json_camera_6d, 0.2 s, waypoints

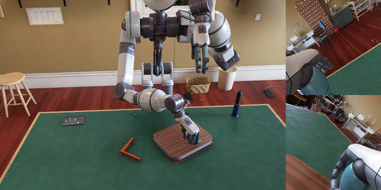R 270 270 1349, 7 87 48, 56 37 -75, 0, tips 24 44 133, 27 69 136, 9 56 78. L 243 -147 1076, 2 84 54, -2 -53 84, 119, tips 21 14 152, 30 -130 154, 6 -130 154. Base. Camera 1795, -3 -85 -53
{"right": {"position": [0.270, 0.270, 1.349], "rotation": [0.828, -0.322, 0.459, 0.556, 0.367, -0.746], "gripper": 0.000, "thumb": [0.024, 0.044, 0.133], "index": [0.027, 0.069, 0.136], "middle": [0.009, 0.056, 0.078]}, "left": {"position": [0.243, -0.147, 1.076], "rotation": [-0.999, 0.032, -0.006, -0.022, -0.535, 0.845], "gripper": 0.119, "thumb": [0.021, 0.014, 0.152], "index": [0.030, -0.130, 0.154], "middle": [0.006, -0.130, 0.154]}, "base": [0.000, 0.000, 0.000]}

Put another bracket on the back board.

{"right": {"position": [0.272, 0.276, 1.347], "rotation": [0.844, -0.306, 0.440, 0.531, 0.361, -0.767], "gripper": 0.000, "thumb": [0.025, 0.048, 0.131], "index": [0.028, 0.065, 0.134], "middle": [0.009, 0.055, 0.079]}, "left": {"position": [0.243, -0.148, 1.076], "rotation": [-0.999, 0.031, -0.006, -0.021, -0.535, 0.845], "gripper": 0.119, "thumb": [0.021, 0.014, 0.152], "index": [0.030, -0.130, 0.154], "middle": [0.006, -0.130, 0.154]}, "base": [0.000, 0.000, 0.000]}
